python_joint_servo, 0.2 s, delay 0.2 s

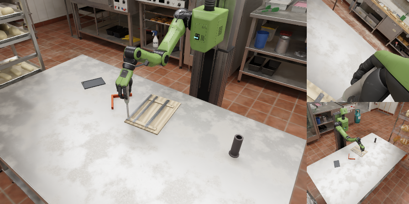R joints 57 -7 66 -84 -9, 726 -77 169, 3 -2 -100, 97 22 2, 21, tips 16 22 124, 25 57 125, 6 58 125, -11 43 56. Torso joints 613. Base. Camera 1400 640 845, -63 -50 -59, -62 78 0
arm.servo_j([0.987, -0.122, 1.147, -1.468, -0.155])
arm.gripper.move(0.021)
arm.move_thumb(0.016, 0.022, 0.124)
arm.move_index(0.025, 0.057, 0.125)
arm.move_middle(0.006, 0.058, 0.125)
arm.move_ring(-0.011, 0.043, 0.056)
torso.move(0.613)
base.move(0.000, 0.000, 0.000)

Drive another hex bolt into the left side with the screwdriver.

arm.servo_j([0.996, -0.123, 1.132, -1.463, -0.153])
arm.gripper.move(0.007)
arm.move_thumb(0.018, 0.040, 0.119)
arm.move_index(0.022, 0.049, 0.122)
arm.move_middle(0.006, 0.051, 0.122)
arm.move_ring(-0.011, 0.044, 0.056)
